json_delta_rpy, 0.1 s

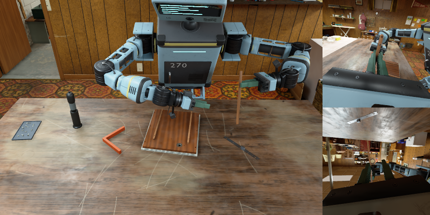R 481 55 959, -13 95 -28, -94 -21 -27, 32. L 478 205 1064, 14 -99 -7, -98 -13 -14, 6. Base. Camera 1426 -128 1587, -83 -1 -56, -2 100 0

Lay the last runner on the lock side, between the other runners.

{"left": {"position": {"x": -9.2, "y": -14.1, "z": 0.4}, "rotation": {"roll": -3.4, "pitch": -2.2, "yaw": 0.0}, "grip": 0.00}}
